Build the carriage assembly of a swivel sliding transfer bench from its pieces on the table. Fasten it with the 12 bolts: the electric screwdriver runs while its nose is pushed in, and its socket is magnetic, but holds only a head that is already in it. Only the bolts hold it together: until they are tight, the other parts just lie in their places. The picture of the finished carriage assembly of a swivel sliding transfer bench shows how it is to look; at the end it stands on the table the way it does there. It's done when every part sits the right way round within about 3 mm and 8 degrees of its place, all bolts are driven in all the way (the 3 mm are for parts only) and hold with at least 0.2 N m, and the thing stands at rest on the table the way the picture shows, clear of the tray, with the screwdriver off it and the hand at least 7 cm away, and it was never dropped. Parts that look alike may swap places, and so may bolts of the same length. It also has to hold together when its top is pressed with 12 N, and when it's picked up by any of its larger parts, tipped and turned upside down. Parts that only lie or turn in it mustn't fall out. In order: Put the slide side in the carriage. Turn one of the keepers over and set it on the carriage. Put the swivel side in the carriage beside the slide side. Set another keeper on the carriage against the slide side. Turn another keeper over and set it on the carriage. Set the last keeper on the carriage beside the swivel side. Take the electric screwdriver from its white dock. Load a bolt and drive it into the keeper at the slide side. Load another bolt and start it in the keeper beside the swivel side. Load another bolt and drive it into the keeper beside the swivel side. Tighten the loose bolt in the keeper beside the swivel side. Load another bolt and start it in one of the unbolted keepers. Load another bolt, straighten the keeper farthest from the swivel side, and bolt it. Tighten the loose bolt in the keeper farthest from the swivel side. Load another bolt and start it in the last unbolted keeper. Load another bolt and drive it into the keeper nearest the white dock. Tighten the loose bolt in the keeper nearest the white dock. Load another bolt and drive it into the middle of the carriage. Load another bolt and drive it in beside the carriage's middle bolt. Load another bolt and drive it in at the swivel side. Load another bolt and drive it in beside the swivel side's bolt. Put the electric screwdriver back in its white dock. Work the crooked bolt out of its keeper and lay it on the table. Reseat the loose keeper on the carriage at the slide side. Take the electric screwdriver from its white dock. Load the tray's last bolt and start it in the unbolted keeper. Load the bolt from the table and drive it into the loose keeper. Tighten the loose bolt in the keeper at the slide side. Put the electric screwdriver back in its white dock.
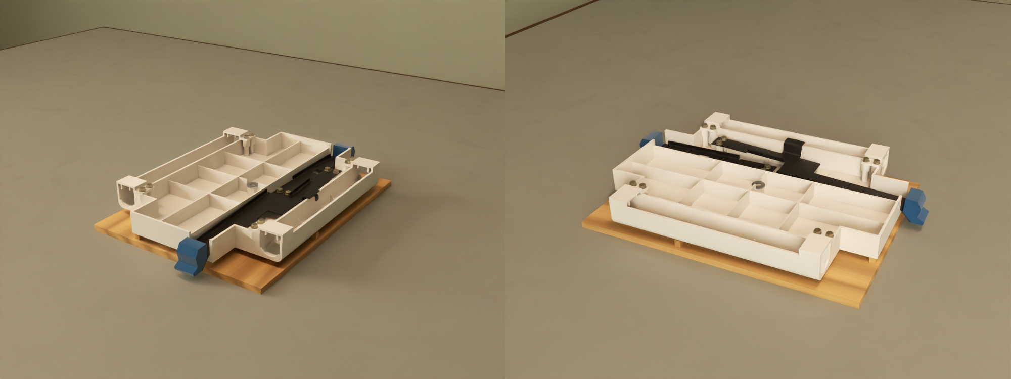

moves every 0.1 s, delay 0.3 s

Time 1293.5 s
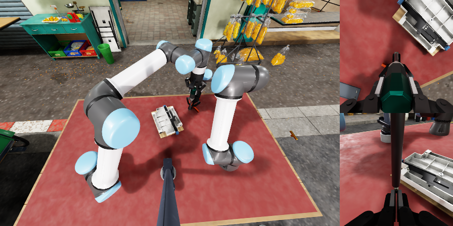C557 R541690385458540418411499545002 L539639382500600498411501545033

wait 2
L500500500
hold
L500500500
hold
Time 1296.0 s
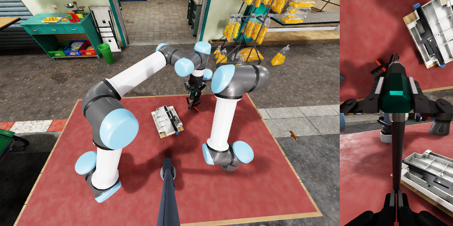C557 R541689385458540418411499545002 L539642382501600498400501505033

L500500500500513500500
L500500500500518500500
L500500500500518500500
L500501500500518500500
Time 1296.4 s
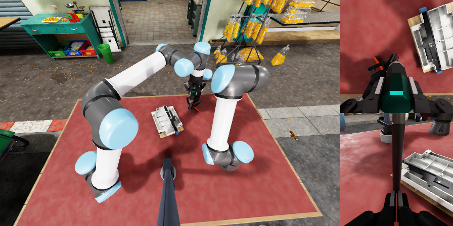C557 R541690385458540418411499545001 L539642382501600498400501504033

L500501500500518500500
L500500500499518500500
L500500500499519500500
L500500500500519500500
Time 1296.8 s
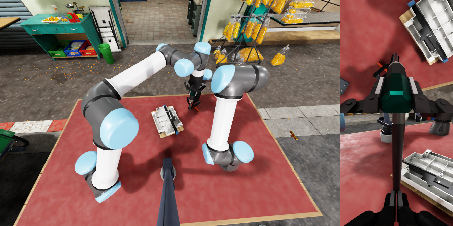C557 R541690385458540418411499545001 L539642382500600498406501534033

L500500499500518500500
L500500500500517500500
L500500500500518500500
L500500500499518500500
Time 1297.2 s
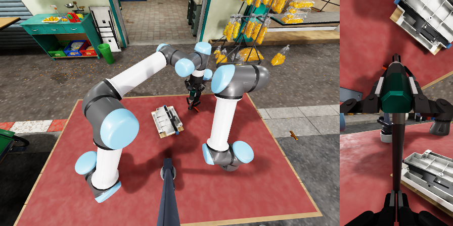C557 R541690385458540418411499545002 L539642382500600498417501556033

L500500500500518500500
L500500500500518500500
L500500500500516500500
L500500500500509500500
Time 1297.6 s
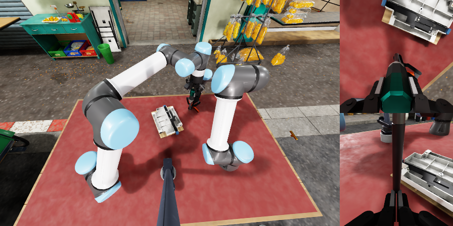C557 R541690385458540418411499545001 L539642382500600498436501577033

L500499500
hold
hold
hold
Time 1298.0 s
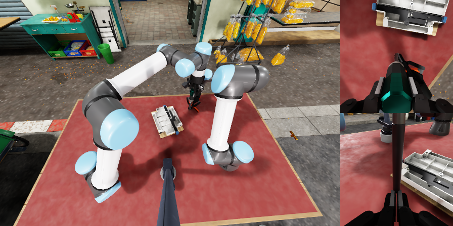C557 R541689385458540418411499545001 L539642382499600499448501585033

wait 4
R500500500500500500514 L499498500
R500501500500500500506
hold
R500500500
hold
